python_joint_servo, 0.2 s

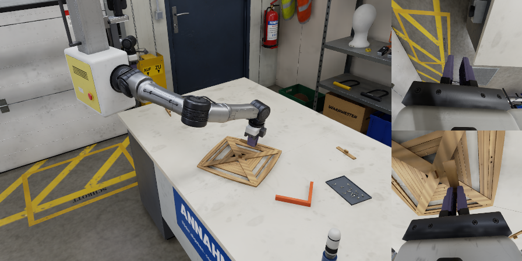R joints 11 87 -28 85 -83 76 72, 375 -638 81, -4 14 -99, 98 21 -1, 7. L joints 76 74 -73 130 90 -95 35, 380 340 209, 0 0 -100, -34 -94 0, 16. Torso joints 275. Base. Camera -618 -1428 896, 55 66 -51, 74 -67 -6
right.servo_j([0.198, 1.526, -0.491, 1.478, -1.446, 1.331, 1.250])
right.gripper.move(0.007)
left.servo_j([1.331, 1.298, -1.269, 2.263, 1.569, -1.666, 0.609])
left.gripper.move(0.016)
torso.move(0.275)
base.move(0.000, 0.000, 0.000)

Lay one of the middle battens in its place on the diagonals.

right.servo_j([0.125, 1.618, -0.548, 1.431, -1.389, 1.191, 1.130])
right.gripper.move(0.000)
left.servo_j([1.332, 1.297, -1.269, 2.263, 1.568, -1.667, 0.609])
